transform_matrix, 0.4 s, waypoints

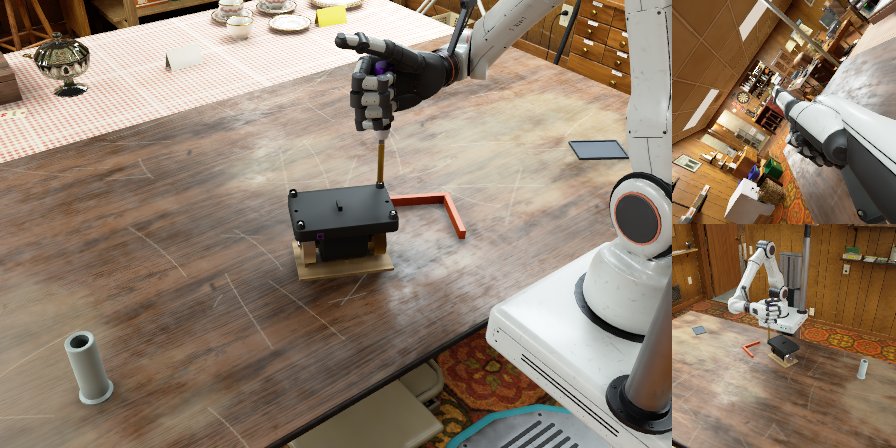R 421 215 325, -71 71 0, 71 71 -3, 0, tips 93 135 113, 31 64 100, 7 63 100, -17 58 95, -41 65 96. Camera -271 785 766, 66 -46 -60, -58 -82 0
matrix: 0.022 0.707 -0.707 0.421 0.019 0.707 0.707 0.215 1.000 -0.029 0.002 0.325; gripper: 0.000; thumb: 0.093 0.135 0.113; index: 0.031 0.064 0.100; middle: 0.007 0.063 0.100; ring: -0.017 0.058 0.095; little: -0.041 0.065 0.096

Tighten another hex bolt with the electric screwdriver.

matrix: 0.023 0.706 -0.708 0.421 0.020 0.708 0.706 0.214 1.000 -0.030 0.002 0.322; thumb: 0.091 0.136 0.113; index: 0.032 0.064 0.097; middle: 0.007 0.065 0.096; ring: -0.017 0.058 0.093; little: -0.041 0.065 0.095
